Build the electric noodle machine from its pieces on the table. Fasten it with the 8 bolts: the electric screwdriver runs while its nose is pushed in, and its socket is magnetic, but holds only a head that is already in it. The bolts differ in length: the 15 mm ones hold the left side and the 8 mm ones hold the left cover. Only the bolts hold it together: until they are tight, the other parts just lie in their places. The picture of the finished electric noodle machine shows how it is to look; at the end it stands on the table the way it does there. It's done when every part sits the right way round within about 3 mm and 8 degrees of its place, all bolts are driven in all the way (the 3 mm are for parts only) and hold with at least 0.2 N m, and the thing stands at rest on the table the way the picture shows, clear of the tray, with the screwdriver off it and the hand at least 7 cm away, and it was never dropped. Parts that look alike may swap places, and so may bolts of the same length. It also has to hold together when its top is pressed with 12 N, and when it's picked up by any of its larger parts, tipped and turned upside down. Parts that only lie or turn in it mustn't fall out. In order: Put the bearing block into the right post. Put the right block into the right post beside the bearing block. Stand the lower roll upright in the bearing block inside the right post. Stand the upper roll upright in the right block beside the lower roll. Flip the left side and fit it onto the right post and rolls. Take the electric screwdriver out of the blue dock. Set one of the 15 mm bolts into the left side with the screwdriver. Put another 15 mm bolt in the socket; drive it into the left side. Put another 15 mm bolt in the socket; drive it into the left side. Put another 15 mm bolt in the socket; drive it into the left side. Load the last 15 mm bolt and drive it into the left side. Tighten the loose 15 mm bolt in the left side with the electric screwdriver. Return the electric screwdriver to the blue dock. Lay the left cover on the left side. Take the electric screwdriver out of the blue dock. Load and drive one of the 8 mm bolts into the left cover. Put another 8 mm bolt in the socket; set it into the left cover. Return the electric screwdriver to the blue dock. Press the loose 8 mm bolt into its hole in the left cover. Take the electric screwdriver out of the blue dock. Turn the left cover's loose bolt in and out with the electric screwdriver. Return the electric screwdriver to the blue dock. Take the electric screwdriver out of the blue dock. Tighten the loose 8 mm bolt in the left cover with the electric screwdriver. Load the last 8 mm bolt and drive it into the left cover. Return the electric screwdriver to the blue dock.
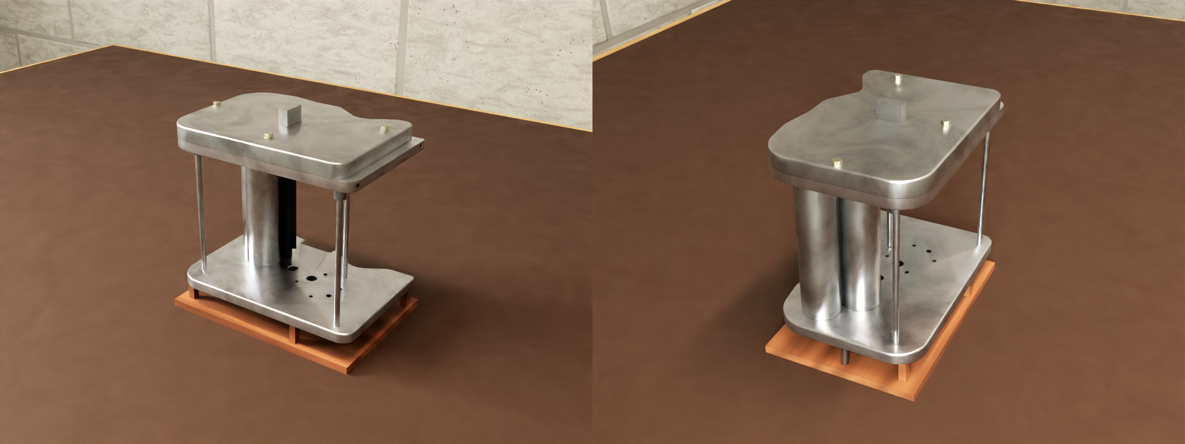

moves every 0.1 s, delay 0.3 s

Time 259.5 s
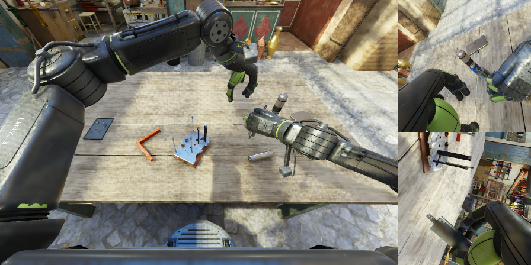C550 R551598341531550581406504534022t521525625i524563625m506560624r490543556l478542551e625576260 L531572345500600499412500453046t515484624i524423625m507423625r490460566l479461559e438538311 E500550

R472502500515496490500
R475501501513496491500
R480500502511497492500e486513509
R485499501508497494500
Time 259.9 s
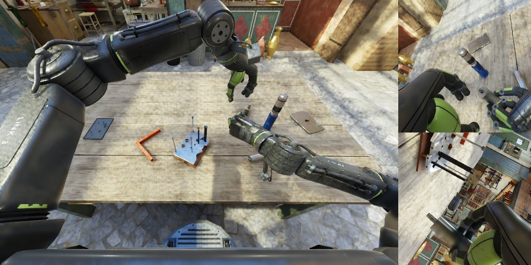C550 R538598342531525592405511529021t521525625i524563625m506560624r490543556l478542551e617589268 L531572345500600499413500451046t515484624i524423625m507423625r490460566l479461559e439538311 E500550

R490498500505498497500t498522494
hold
R498498498
hold
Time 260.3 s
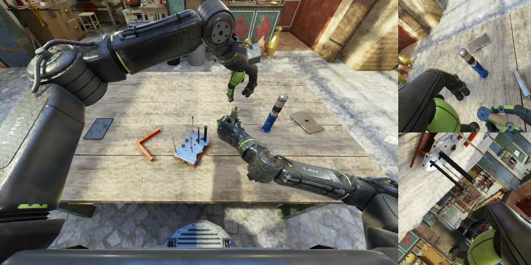C550 R529598343528507596405517527021t521525625i524563625m506560624r490543556l478542551e610596272 L531572345500600499413500451046t515484624i524423625m507423625r490460566l479461559e439538311 E500550

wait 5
Rt497522494
hold
hold
hold
hold
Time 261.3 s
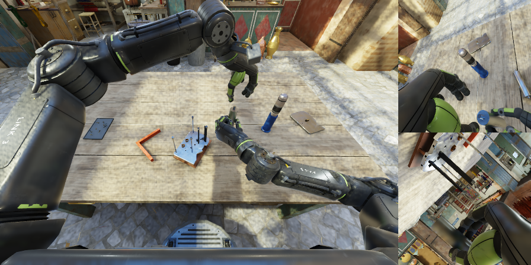C550 R528598343527505596405518526021t521525625i524563625m506560624r490543556l478542551e610597272 L532572345500600499413500451046t515484624i524423625m507423625r490460566l479461559e439538311 E500550

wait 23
Rt496522494
hold
hold
Rm500491496
hold
Rt497522493
hold
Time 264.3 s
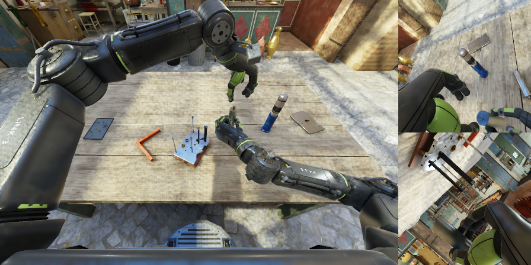C550 R528598343527505596405518526022t520525625i524563625m506560624r490543556l478542551e610597272 L532572345500600499413500451046t515484624i524423625m507423625r490460566l479461559e439538311 E500550

hold
hold
Rt498521494
hold
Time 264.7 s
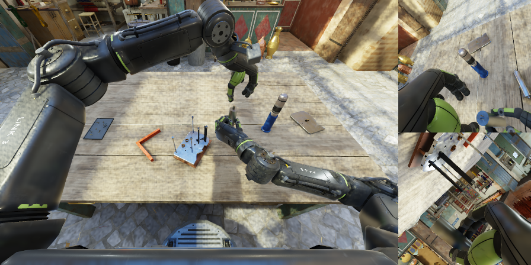C550 R528598343527505596405518526021t520525625i524563625m506560624r490543556l478542551e610597272 L532572345500600499413500451046t515484624i524423625m507423625r490460566l479461559e439538311 E500550

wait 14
L499499498
L499501498
L499505498
L498509497
L497513497e496505501
L497515497
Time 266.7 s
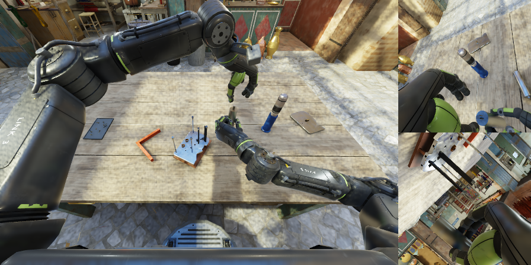C550 R528598343527505596405518526022t520525625i524563625m506560624r490543556l478542551e610597272 L532573345500600499413500451046t515484624i524423625m507423625r490460566l479461559e439538311 E500550

Rt498521494 L498515498500500499500
L498514497
L498513498
L499511499
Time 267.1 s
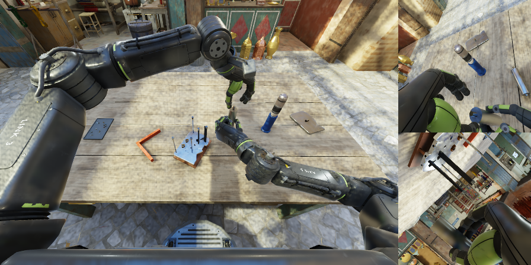C550 R528599343527505596405518526022t520525625i524563625m506560624r490543556l478542551e610597272 L531579344500600499413500451046t515484624i524423625m507423625r490460566l479461559e437541312 E500550

L499509498
L499506498
Rt499521494 L499503499
hold
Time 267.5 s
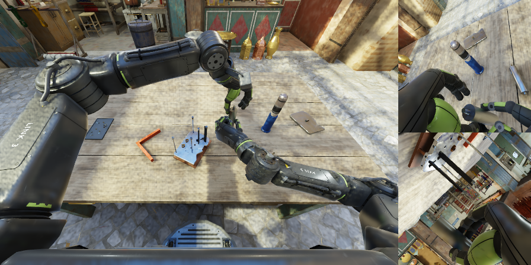C550 R528599343527505596405518526021t521525625i524563625m506560624r490543556l478542551e610597272 L531585344501600499413500451046t515484624i524423625m507423625r490460566l479461559e436544312 E500550

hold
Rt498521494
hold
hold
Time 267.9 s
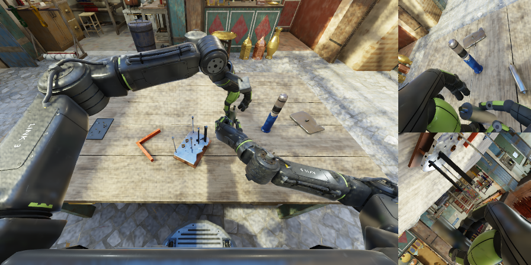C550 R528599343527505596405518526021t521525625i524563625m506560624r490543556l478542551e610597272 L531586344501600499413500451046t515484624i524423625m507423625r490460566l479461559e436546312 E500550

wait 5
L498498499t500495500i500505500m500505500
Rt497521494
Lt500495500i500505500m500505500
Lt500496500i500505500m500505500
Lt500496500i500505500m500505500
Li500505500m500505500
Lt500501500i500505500m500505500
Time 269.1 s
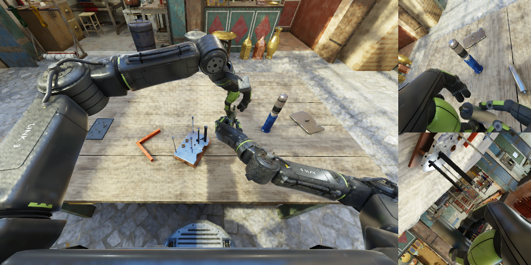C550 R528599343527505596405518526021t521525625i524563625m506560624r490543556l478542551e610597272 L531586344501600499413500451036t515479624i523428625m507428625r490460566l479461559e436546312 E500550

Li500505500m500505500
R499498499501500499500 Li500505500m500505500
Li500505500m500505500
Li500505500m500505500
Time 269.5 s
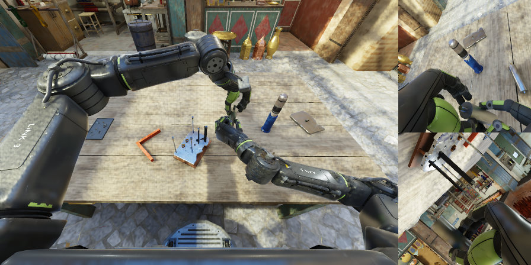C550 R528599343528505596405517526021t521525625i524563625m506560624r490543556l478542551e610597272 L531586344501600499413500451028t515477624i524434625m507434625r490460566l479461559e436546312 E500550

Li500505500m500505500
Li500506500m500499500
R499498499 Lt500492499i500502499m500502499
Rm499490495 Lt501482497i499505498m499506497r500500497l500500498
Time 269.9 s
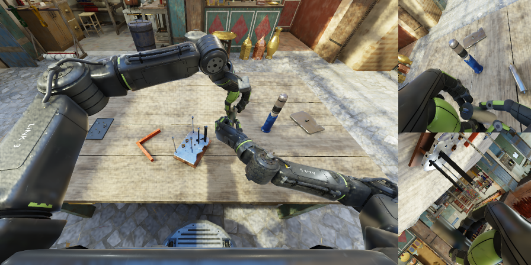C550 R528599343528504596405518526021t521525625i524563625m506560624r490543556l478542551e610597272 L531586344501600499413500451024t515479624i524440626m507440625r490460566l479461559e436546312 E500550

R499498499 Lt502475493i498509495m499511495
Lt502476493i498511495r500500497l501500497
Rm499491496 Lt502476493i497513495m499513494r500500497
Lr500500497l501500498
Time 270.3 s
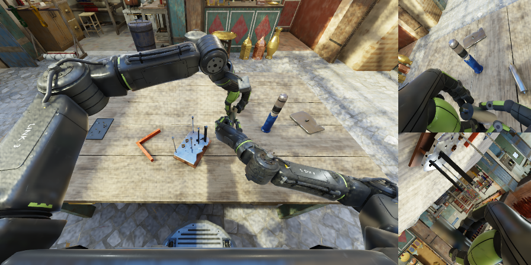C550 R528599343528504596405518526021t521525625i524563625m506560624r490543556l478542551e609597272 L531586344501600499413500451021t515477624i524441626m506440625r490460564l479461558e436546312 E500550

R499498499500500500500 Lr500500497l500500498
Lr500500497l500500498
Lm500512495l500500498
Lr500499497l500499498
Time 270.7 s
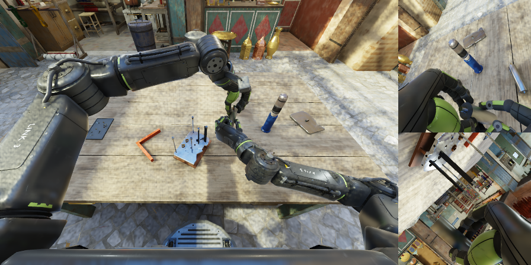C550 R528599343528504596405518526021t521525625i524563625m505560623r490543556l478542551e609597272 L531586344501600499413500451020t515476624i524442625m506441625r490460561l480461556e436546312 E500550

R499498498t498515496i499492497m500494497 Ll500499498
Rt499504499i500498499m500498499
Rt500499500i500501500m500501500 Lr500499499l500499499
Rt500497500i500503500m500503500 Ll500499499
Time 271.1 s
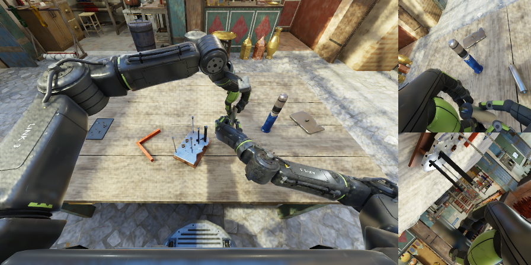C550 R528599343527504596405518526021t521525625i524563625m505560623r490543556l478542551e610597272 L531586344501600499413500451020t515476624i523442625m506441625r490459558l479460553e436546312 E500550

Rt499495500i500506500m500507500 Lr499499499
Rt496484499i501519500m500518501r500500503l500498504 Lm500513494r499499499
Rt496487500i500517501m501520502r500499504l500499503
Rt496492500m501514501r500498507l501498506 Lr500499499
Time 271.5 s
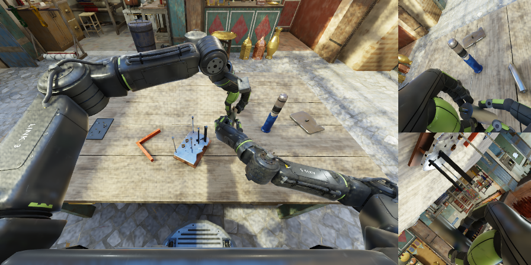C550 R528598343528504596405518526027t521522625i524565625m505562624r490543556l478542551e610597272 L531587344501600499413500451020t515476624i523441625m506441626r490458557l478459551e436546312 E500550

Rt497499500
Rr500500503l501499504 Lr500499500
Rr500500502l500500502
R498499496r500500502
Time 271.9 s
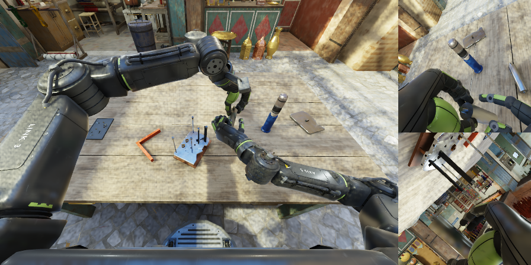C550 R528598343528504596405518526058t517509625i524583626m506582625r490541562l479539556e609597272 L531587344501600499413500451020t515476624i523442625m507441626r490458556l478458551e436546312 E500550

R497499492l500500501
R495499485r500499501
R494499481r500499501
R494498479
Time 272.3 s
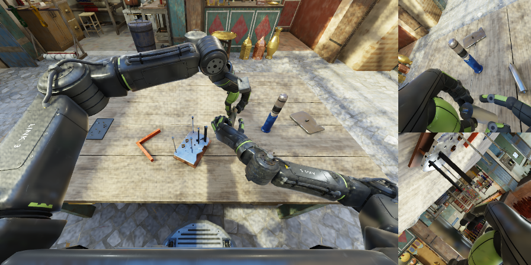C550 R528599342528504596405518526058t515510624i524583626m506583625r490541565l479539559e609597272 L531587344501600499413500451020t515476624i523442625m507441626r490457556l478458551e436546312 E500550

R494497481
R494498486
R496499491
hold
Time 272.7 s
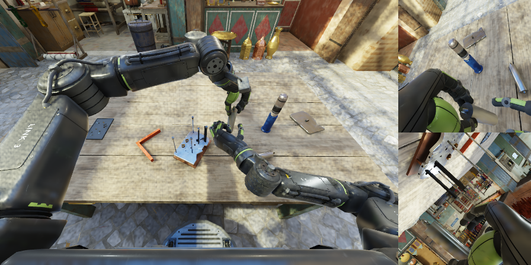C550 R526598334527504596405518526058t515510624i524583626m506583625r490540566l479539560e608600270 L531586344501600499413500451020t515476624i523442625m507441626r490457556l478458551e436546312 E500550

R499499498
hold
hold
hold
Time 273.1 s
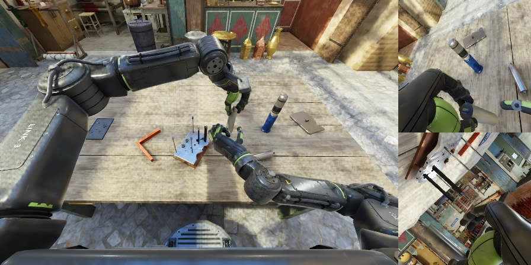C550 R525598332528504596405518526058t515510624i524583626m506583625r490540566l479539560e607602270 L531587344501600499413500451020t515476624i523442625m507441626r490457556l478458551e436546312 E500550

hold
Lt503476493i498512496
hold
hold
Lt502476493
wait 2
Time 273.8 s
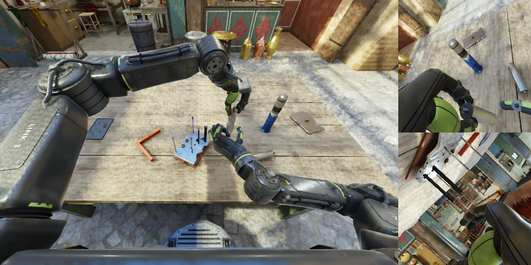C550 R525598332528504596405518526058t515510624i524583626m506583625r490540566l479539560e607602270 L531587344501600499413500451020t516476624i524442626m507441626r490457556l478458551e436546312 E500550

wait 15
Lt501476493
hold
hold
hold
Lt502476493
hold
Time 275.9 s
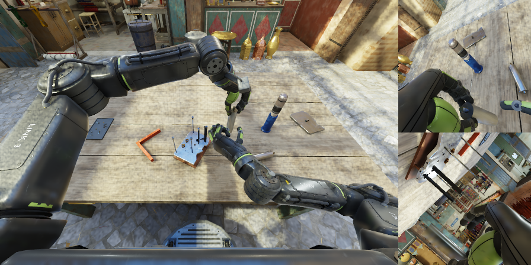C550 R525598332528504596405518526058t515510624i524583626m506583625r490540566l479539560e607602270 L531587344501600499413500451020t515476624i524442626m507441626r490457556l478458551e436546312 E500550

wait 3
Lm498513493
hold
hold
Lm500513494
L499495499
L497491499
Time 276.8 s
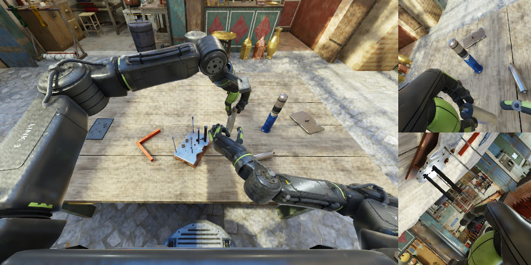C550 R525598332528504596405518526058t515510624i524583626m506583625r490540566l479539560e607602270 L531587344501600499413500451020t515476624i524442626m505441625r490457556l478458551e436546312 E500550

L494485499
L488479499
L481474500500499500500e486486496
R499500500498500501500 L473474500t501476493
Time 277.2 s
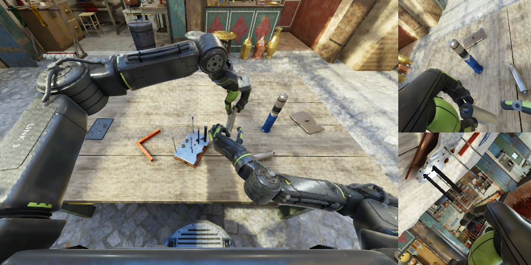C550 R525598332528504596405518526058t515510624i524583626m506583625r490540566l479539560e607602270 L530585344501600499413500451020t515476624i524442626m506441626r490457556l478458551e436545312 E500550

R500501502495500503500 L466478501500499500500
R501503504492500504500 L459487501500499500500
R502505506489500506500 L455492502500499500500
R503506508486500507500 L452496503500499500500e463503487
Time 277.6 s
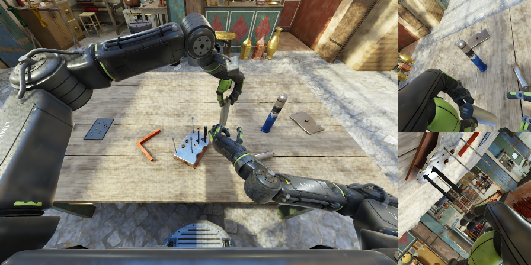C550 R525599332527507596405517526058t515510624i524583626m506583625r490540566l479539560e607602270 L521576345501600499413500450020t515476624i524442626m506441626r490457556l478458551e430541311 E500550

R504507508484499508500 L453497503500499500500
R504508509484499509500 L458497503499499500500
R505508510484500509500 L466497502499499501500
R506509511484500508500 L476498501500499501500
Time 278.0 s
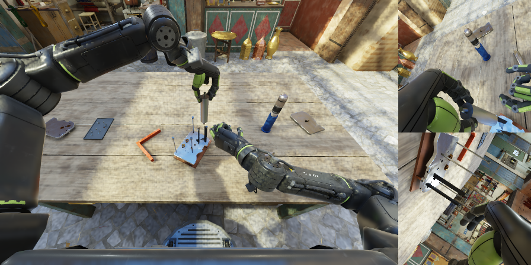C550 R526602335526526593404513523058t515510624i524583626m506583625r490540566l479539560e609598271 L502574346501600499414501449020t515476624i524442626m506441626r490457556l478458551e415542306 E500550

R506508511484499508500 L485498501
R505509511483499509500 L493497500i498512495
R504509511484500509500
R504509511484500509500
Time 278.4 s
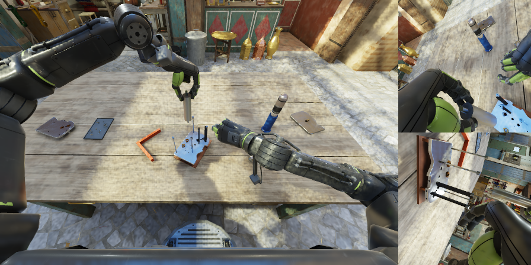C550 R530603339521550584402506520058t515510624i524583626m506583625r490540566l479539560e614588272 L491569347501600499415500447020t515476624i524442626m506441626r490457556l478458551e406540301 E500550

R504509511484499509500
R505508511484499509500
R506508511483500508500
R507508511483500508500
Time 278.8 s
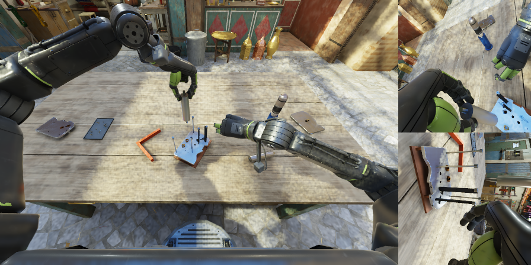C550 R531608343512571569402498519058t515510624i524583626m506583625r490540566l479539560e616584273 L490569347501600499415500448020t515476624i524442625m506441626r490457556l478458551e404540300 E500550

R506509512484499509500
R505510512484499509500
R505510511485500508500e494499510
R504509510486500507500 Le500498499
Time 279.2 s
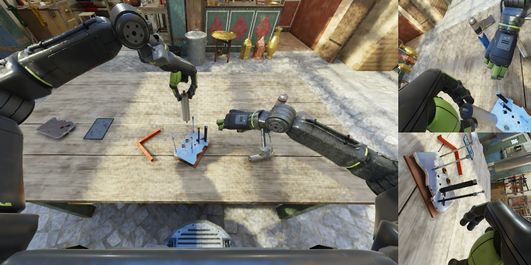C550 R534613348502587549403490520058t515510624i524583626m506583625r490540566l479539560e616580275 L490569347501600499415500447020t515476624i524442625m506441626r490457556l478458551e404540300 E500550

R503507508488500506500
R501503505492500505500
R501501502496500503500
R500501500498500501500
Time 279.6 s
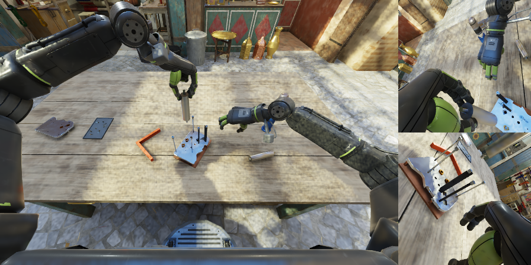C550 R535617352491595530404484523058t515510624i524583626m506583625r490540566l479539560e614579279 L490569347501600499415500448020t515476624i524442625m506441626r490457556l478458551e404539300 E500550

hold
hold
Li497512495
hold
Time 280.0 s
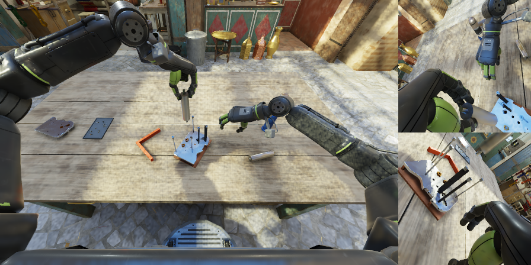C550 R535619351487596523404481522058t515510624i524583626m506583625r490540566l479539560e612580279 L489569344501600499416500446020t515476624i524442625m506441626r490457556l478458551e404539296 E500550

Lm500513493
hold
hold
hold
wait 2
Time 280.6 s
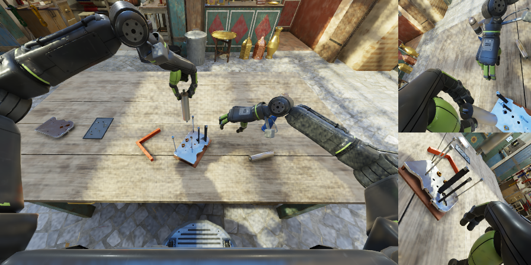C550 R535619351487596523404482522058t515510624i524583626m506583625r490540566l479539560e612580279 L489569344501600499416500446020t515477624i524442625m506441626r490457556l478458551e404539296 E500550

hold
hold
hold
hold
hold
hold
hold
hold
hold
Lt502475493
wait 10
Lt503475493
hold
hold
Lt502475493
hold
hold
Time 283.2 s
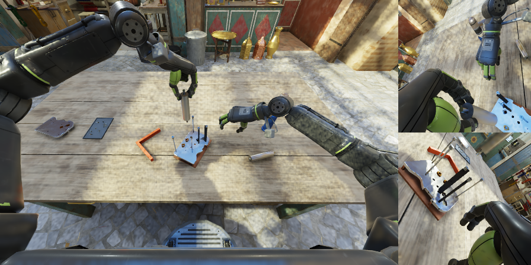C550 R535619351487596523404482522058t515510624i524583626m506583625r490540566l479539560e612580279 L489569344501600499416500446020t516477625i524442625m507441625r490457556l478458551e404539296 E500550

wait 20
Lt501475493
hold
hold
hold
hold
hold
hold
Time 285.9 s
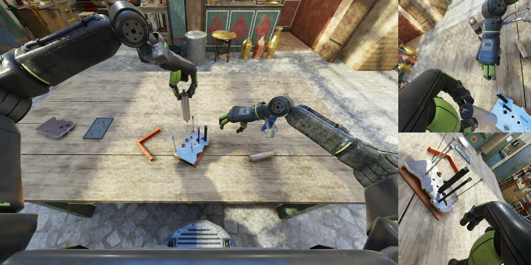C550 R535619351487596523404482522058t515510624i524583626m506583625r490540566l479539560e612580279 L489569344501600499416500446020t515477625i524442625m507441625r490457556l478458551e404539296 E500550

hold
hold
Lt502475493
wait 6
R500498498 L499499499
R501499497500501500500 L499501499
R501499495500503500500 L499505499501500500500
R501499492500505500500 L497511499502501500500
R500499491500506500500 L496517499502503500500
R500499490500506500500 L496523499501505500500
R500498491500506500500 L497528499501507500500
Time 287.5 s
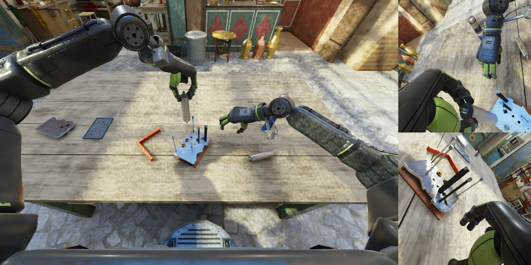C550 R535619350488596524405482525058t515510624i524583626m506583625r490540566l479539560e613580278 L489571344501600500416501446020t515477625i524442625m507441625r490457556l478458551e404540295 E500550

R500498493500505500500 L498530498501510500500e497517499
R499499495500503500500e502497497 L499529498501511500500
L499526498500509500500
L500521499500507499500
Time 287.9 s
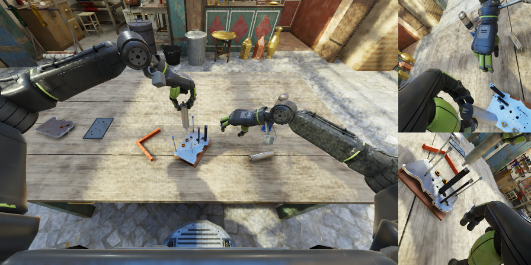C550 R535618346490596524408481534058t515510624i524583626m506583625r490540566l479539560e616580275 L487583345501600502411501454020t515477625i524442625m507441625r490457556l478458551e401546295 E500550

L500522498500506500500
L500514499m499512494
L500508499500501500500
L500505498
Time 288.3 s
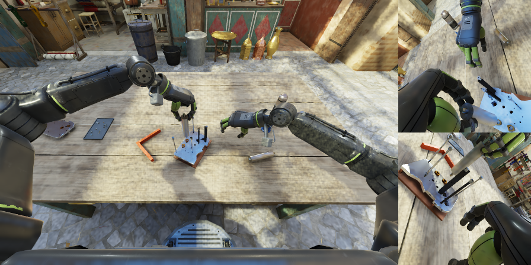C550 R536619348490596525409481537058t515510624i524583626m506583625r490540566l479539560e616579275 L488596347501600501406502467020t515477625i524443625m507441625r490457556l478458551e401552299 E500550

L500502499
hold
hold
hold
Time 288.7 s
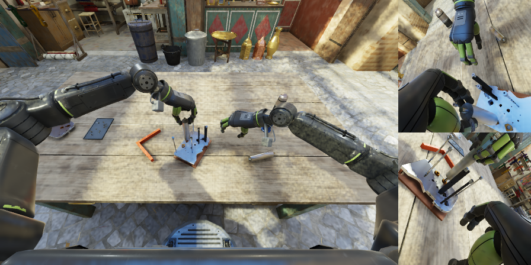C550 R536619348490596525409481536058t515510624i524583626m506583625r490540566l479539560e616579275 L488600347501600501405502469020t515477625i524443625m506441625r490457556l478458551e401555299 E500550

hold
hold
hold
hold
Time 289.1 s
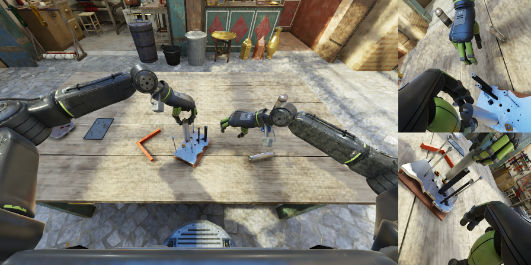C550 R536619348490596525409481536058t515510624i524583626m506583625r490540566l479539560e616579275 L488600347501600501405502469020t515477625i524443625m506441625r490457556l478458551e401556299 E500550

hold
hold
hold
hold
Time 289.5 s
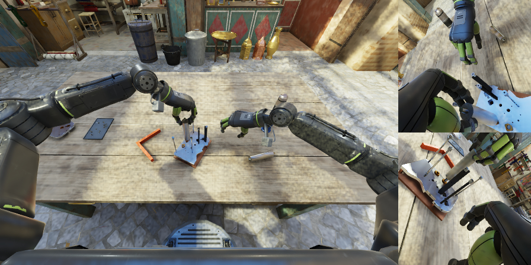C550 R536619348490596525409481536058t515510624i524583626m506583625r490540566l479539560e616579275 L488600347501600501405502469020t515477625i524443625m506441625r490457556l478458551e401556299 E500550

hold
hold
hold
hold
hold
hold
hold
hold
hold
hold
hold
hold
hold
hold
hold
hold
hold
hold
hold
hold
hold
hold
hold
hold
hold
hold
hold
hold
hold
hold
hold
hold
hold
hold
hold
hold
hold
Lt502474492
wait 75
L498499499501500499500
L497500500501500498500
L497500500
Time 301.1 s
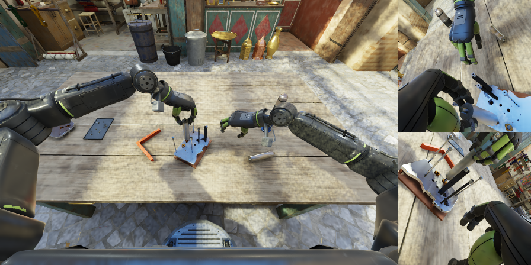C550 R536619348490596525409481536058t515510624i524583626m506583625r490540566l479539560e616579275 L488600347501600501405502469020t515477624i524442625m506441625r490457556l478458551e401556299 E500550

hold
L499499499
hold
L499500499
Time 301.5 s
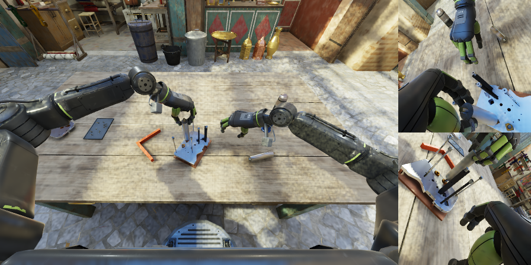C550 R536619348490596525409481536058t515510624i524583626m506583625r490540566l479539560e616579275 L487601348503600502405504469020t515477624i524442625m506441625r490457556l478458551e400557298 E500550

hold
L498500498
L496500498
L495501498
L496501498i497512496
L496500498
L496500497
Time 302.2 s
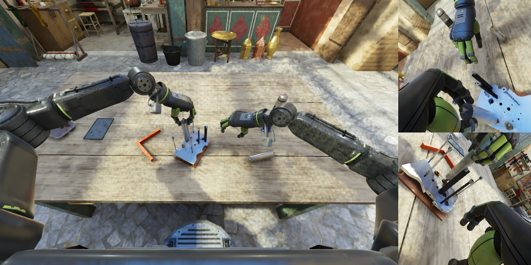C550 R535623349490596525409481536058t515510624i524583626m506583625r490540566l479539560e615583276 L485605348503600502405504469020t515477624i524443625m506441625r490457556l478458551e399561299 E500550

hold
L497500498
hold
hold
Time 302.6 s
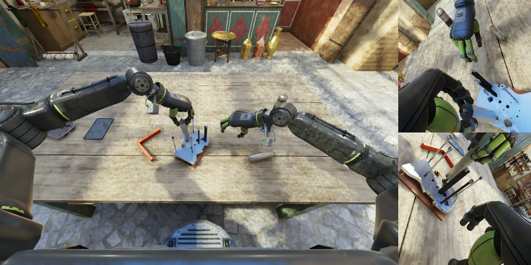C550 R535623349490596525409481536058t515510624i524583626m506583625r490540566l479539560e615583276 L484605348503600503405504469020t515477625i524443625m506442625r490457556l478458551e397561298 E500550

L502497500
R500498498 L504496499
L505497500500500501500
L505497500
